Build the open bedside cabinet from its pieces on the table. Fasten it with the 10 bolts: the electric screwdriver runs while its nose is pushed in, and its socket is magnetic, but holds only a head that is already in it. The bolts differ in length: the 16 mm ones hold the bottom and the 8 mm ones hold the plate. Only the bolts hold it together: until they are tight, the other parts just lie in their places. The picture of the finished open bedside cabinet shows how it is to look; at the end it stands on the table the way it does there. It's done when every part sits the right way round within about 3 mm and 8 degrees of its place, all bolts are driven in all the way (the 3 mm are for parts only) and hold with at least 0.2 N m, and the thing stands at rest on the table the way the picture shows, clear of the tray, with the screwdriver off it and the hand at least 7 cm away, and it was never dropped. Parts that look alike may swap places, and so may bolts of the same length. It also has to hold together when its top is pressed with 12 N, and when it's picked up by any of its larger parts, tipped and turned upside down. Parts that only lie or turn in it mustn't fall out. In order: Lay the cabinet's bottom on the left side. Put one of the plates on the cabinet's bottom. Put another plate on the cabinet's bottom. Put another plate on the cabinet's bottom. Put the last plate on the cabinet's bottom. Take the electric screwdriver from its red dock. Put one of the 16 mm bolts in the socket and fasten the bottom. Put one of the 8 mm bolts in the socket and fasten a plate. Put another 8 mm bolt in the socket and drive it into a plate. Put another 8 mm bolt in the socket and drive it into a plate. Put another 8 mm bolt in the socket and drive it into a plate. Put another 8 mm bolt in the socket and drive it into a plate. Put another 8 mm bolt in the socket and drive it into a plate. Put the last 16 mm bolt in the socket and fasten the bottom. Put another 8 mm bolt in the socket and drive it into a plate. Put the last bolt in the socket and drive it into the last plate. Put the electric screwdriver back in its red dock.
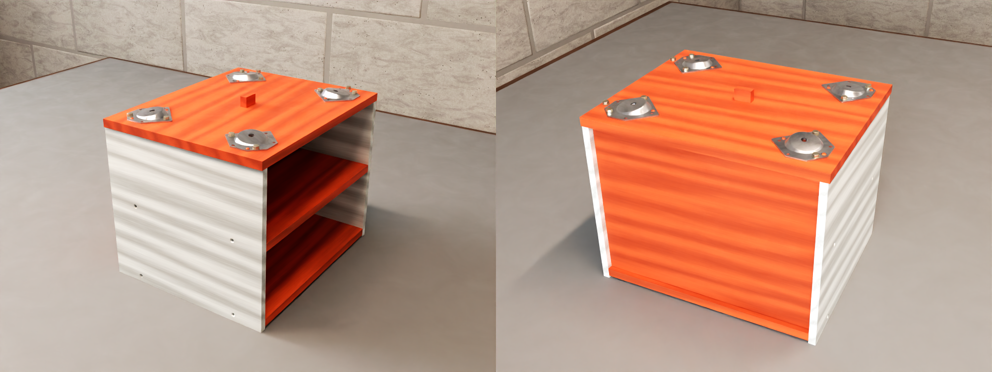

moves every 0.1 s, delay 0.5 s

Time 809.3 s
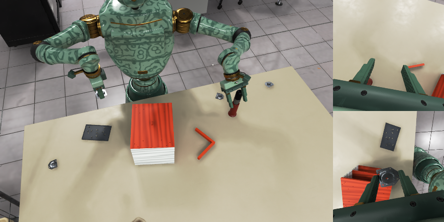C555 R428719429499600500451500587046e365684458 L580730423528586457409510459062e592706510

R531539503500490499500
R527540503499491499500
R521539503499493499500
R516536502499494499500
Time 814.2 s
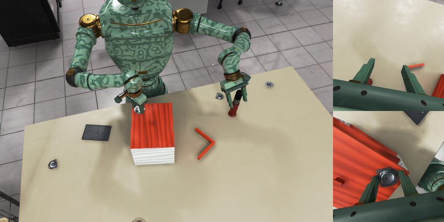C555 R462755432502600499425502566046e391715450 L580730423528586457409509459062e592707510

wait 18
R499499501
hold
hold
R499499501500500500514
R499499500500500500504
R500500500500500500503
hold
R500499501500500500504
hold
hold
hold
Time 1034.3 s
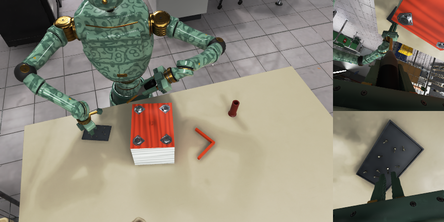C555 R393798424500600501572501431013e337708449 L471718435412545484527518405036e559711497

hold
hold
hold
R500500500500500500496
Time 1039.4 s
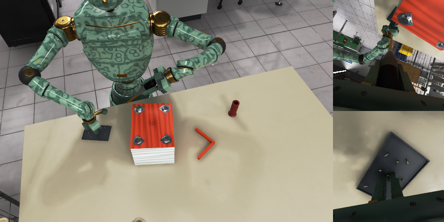C555 R396802427500600502567501426011e339710449 L471718435412545484527518405036e560711497

hold
hold
hold
hold
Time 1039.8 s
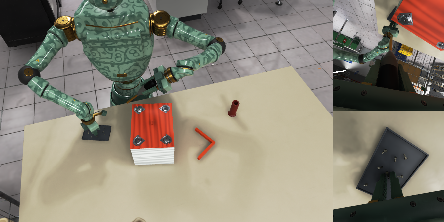C555 R395802426501600501565500424011e338711449 L471718435412545484527518405036e560711497

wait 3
R499501500500500500497
hold
R499501501500500500497
hold
hold
R500501501
hold
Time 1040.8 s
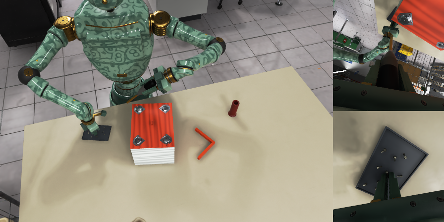C555 R395802426501600501565500424005e338711449 L471718435412545484527518405036e559711497

R500501501500500500505
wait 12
R500499501500499500490 L499497500
R501491501 L495490497
R503481501500501500500 L490486494
R509471501501504496500 L484493494
R517465503501508491500 L480503496
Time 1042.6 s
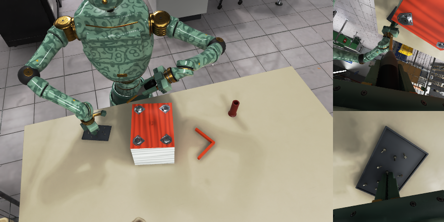C555 R395802426501600501564500423002e338711449 L471718435412545484527518405036e559711497

R525462503502512486500 L483507498
R530460502504515482500 L488507500
R533459502506518480500 L494504500
R533461502507518479500
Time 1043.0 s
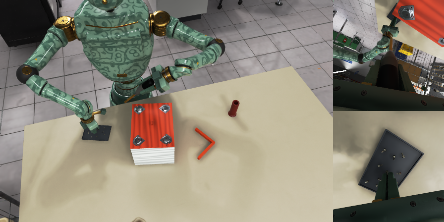C555 R397795426503600501563499422002e337707450 L467715433412545484527518405036e557711493

R534460504508518478500
R534459506509517478500
R533460505510515480500e496504503
R531463503509512483500
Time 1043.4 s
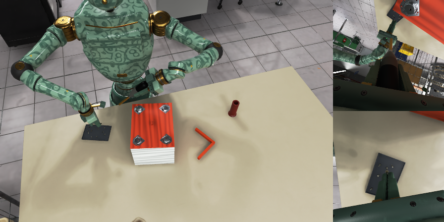C555 R409778427527596503543491410002e331705452 L461718432412545484527518405036e555713489

R527469502506508489500
R521477503503504494500
R516483503
R512489502 L500499501
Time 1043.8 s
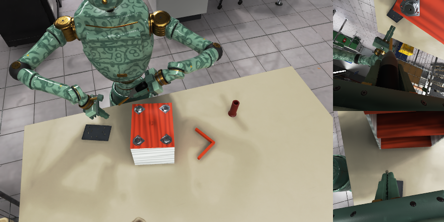C555 R424761429556583505517494402002e328707454 L461718432412545484527518405036e555713489

R506494501
hold
hold
hold
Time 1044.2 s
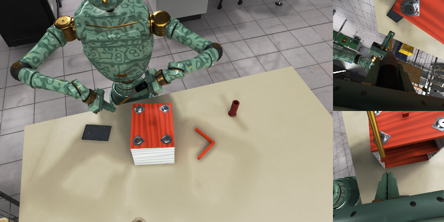C555 R433751430565576505509499400002e331706452 L461718432412545484527518405036e555713489

hold
hold
hold
hold
hold
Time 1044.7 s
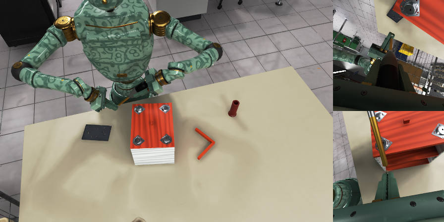C555 R435749430565576505509499400002e332706452 L462718432412545484527518405036e555713489

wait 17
R500499500
R501495500
R503491501
R504490501
R505492501
R507491501 L500499501
R510489501
R509491501500500499500
R505494501
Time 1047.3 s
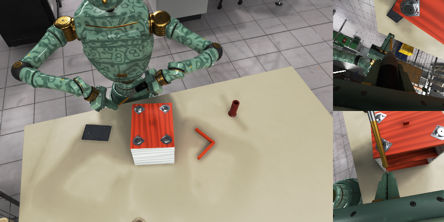C555 R436747430565576505509499400002e333704451 L461718432412545484527518405036e555713489

hold
hold
R500498503
R497501503
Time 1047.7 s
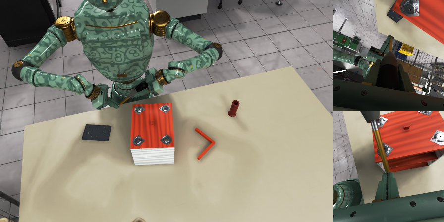C555 R439744430564577505508500400002e336703450 L462717432412545484527518406036e555712490

hold
R499499503
hold
hold
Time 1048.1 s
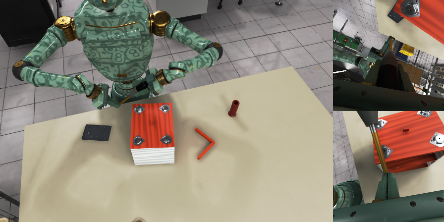C555 R439744430564577505508500400002e335703450 L462717432412546484527519405036e555712490

hold
hold
hold
hold
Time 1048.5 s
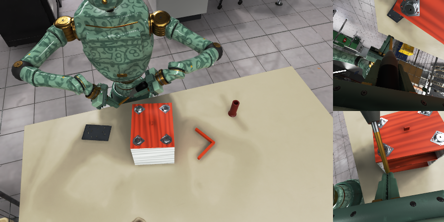C555 R438744431565576505508499400002e334703451 L462718432412545484527518405036e555713490

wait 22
R500499501
R496503501
R492507500
R490510498
R491509497
R495506499
hold
hold
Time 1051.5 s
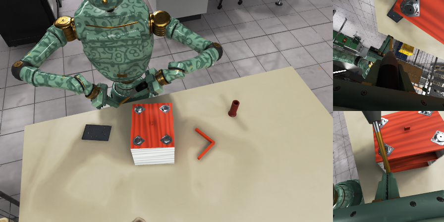C555 R437745431565576505509499400002e333704451 L462718432412545484527518405036e555713489

hold
hold
hold
hold
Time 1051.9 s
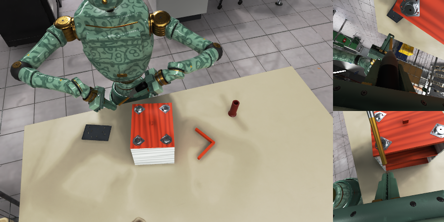C555 R434749430565576505509499400002e331706452 L461718432412545484527518405036e555713489

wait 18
R502497501
R505493501
R507491501
R508491501
R508490501
R509490501
R507492501
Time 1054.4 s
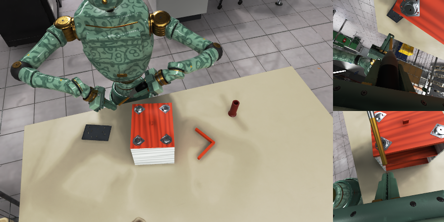C555 R435747430565576505509499400002e332705452 L461718432412545484527518405036e555713489

R505494501
hold
hold
R500499502
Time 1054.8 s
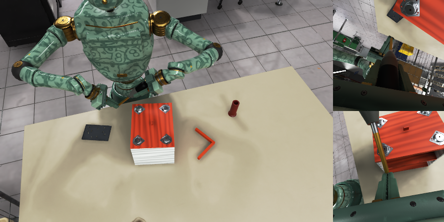C555 R438744430564576505508500400002e335703450 L462718432412545484527518405036e555713490

R497502502
R496502500
R497501498
hold
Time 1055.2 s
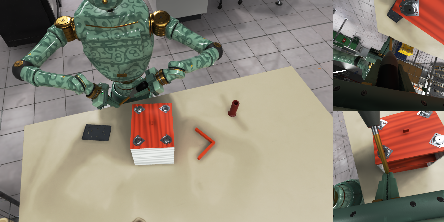C555 R439743430564577505508499400002e335703450 L462717432412545483527518406036e555712490

hold
hold
hold
hold
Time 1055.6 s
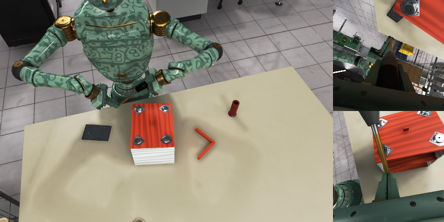C555 R437744430565576505509499400002e334704450 L461718432412545483527518406036e555713490

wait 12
R500500502
R500501503500500500515
R500500502500500500512
hold
hold
hold
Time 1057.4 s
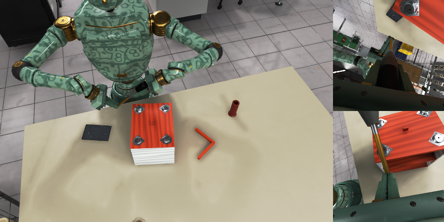C555 R437744430565576505509499400002e334704451 L461718432412545483528518406036e555713490

hold
hold
hold
hold
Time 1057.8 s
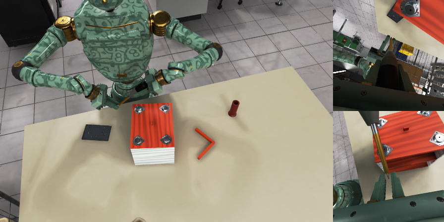C555 R437744430565576505509499400014e334704451 L462718432412545484527518405036e555713489

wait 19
R493498501
R483496500500500501504 L501498501
R475507499498498505500 L505493500
R472524498495494512497 L511487499500500499500
R470539496493491518500 L518484489502498496500
R470546496493489521500 L522485476503496491500
R470546497493488523500 L523491466505493486500
R469546497494487524500 L523496459507490482500
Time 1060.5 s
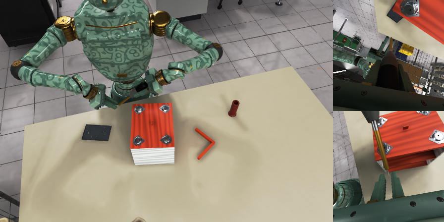C555 R433744430564577505509499400018e330703453 L462718432412545484527518405036e555712490

R471544498495487524500 L524498457508488479500
R473543499496488522500 L524499457508486478500
R478539500497491517500 L525499458506485478500
R483534501498494512500 L525498459505485478500
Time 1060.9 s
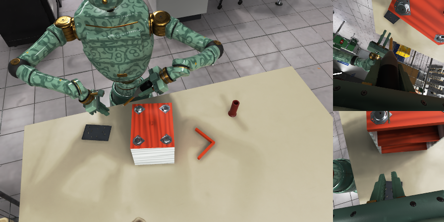C555 R420761428541591504524494403015e332701451 L470712425418554482532519407035e553706485

R489527501499497507500 L526498458505486479500
R495522500 L527499456504486480500
R499513499 L524502460502488484500
L520504467500492488500
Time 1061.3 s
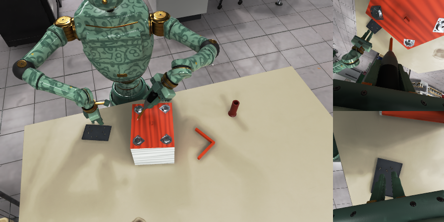C555 R408780427509600502543498410015e340701448 L480711407442578478554517417036e543694473

L514508480500495493500
L506511492
R500499501 L502508499
L501503501
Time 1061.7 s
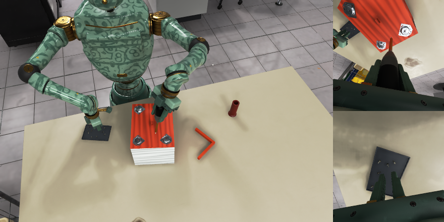C555 R404791426501600501547501412015e343706447 L491711388472593476572505431036e526684463

hold
hold
hold
L500498501
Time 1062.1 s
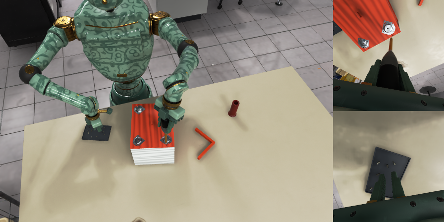C555 R404792426501600501547501412015e343706447 L496715381481595476576499436036e521685460

hold
hold
hold
hold
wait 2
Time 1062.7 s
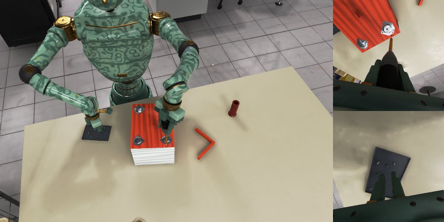C555 R404792426501600501547501411015e343706447 L496716381481595475576499435036e521685460

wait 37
R500500501500499500495
R500507501 L500502502
R501516501 L501506502
R501520502 L501505502
R500519501
R499514501 L500499502
R499509501
R499505501
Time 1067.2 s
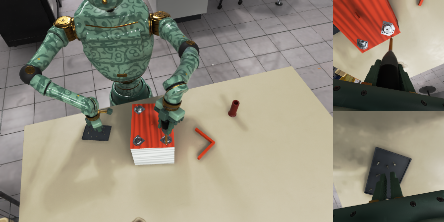C555 R404795426501600501547501412010e344708447 L496717381481595475576499435036e522686460

hold
hold
hold
hold
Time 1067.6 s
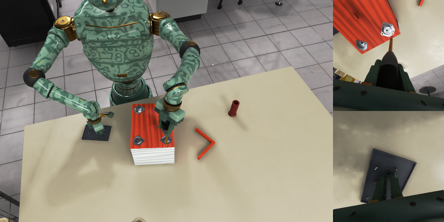C555 R404802427501600501547501412010e345712447 L496718382481595475576499435036e523687460

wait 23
L500499500
hold
L500500501
L500500501
hold
L499500500
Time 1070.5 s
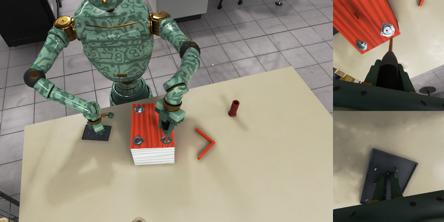C555 R404802427501600501547501412010e345712447 L496718381481595475576499435036e523687460

hold
L499500501
L499499502
L500499503
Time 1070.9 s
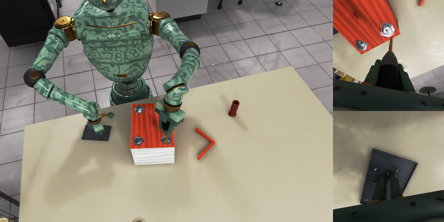C555 R404802427501600501547501412010e345712447 L496719381480595476576499435036e523687460

L501499503
L501500502
L501500501
L501500500
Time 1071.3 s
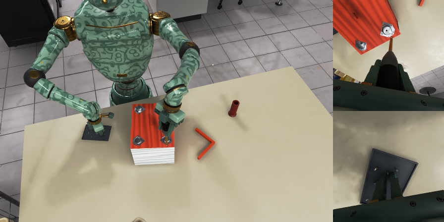C555 R404802427501600501547501412010e345712447 L496720381481595476576499435036e523687460

L500500499
L499500499
L498499500
L499499501499500499500
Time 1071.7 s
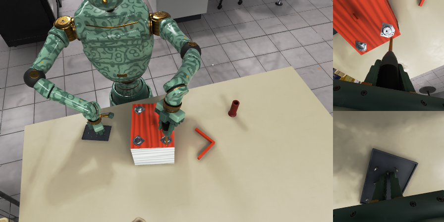C555 R404802427501600501547501412010e345712447 L496720382480595475576499435036e524688460

L500499502
hold
hold
L500499501
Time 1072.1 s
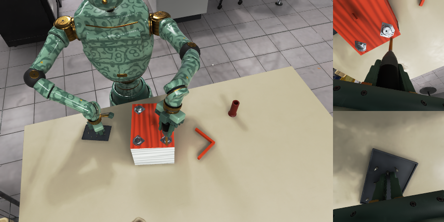C555 R404802427501600501547501412010e345712447 L496721381481595476576499435036e522688460

hold
hold
Le496518496
L500500501
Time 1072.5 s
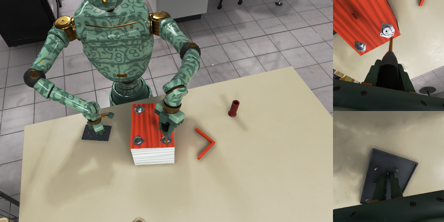C555 R404802427501600501547501412010e345712447 L496721381481595475576498435036e523688460

L501503500
L500504500
hold
L500504500
hold
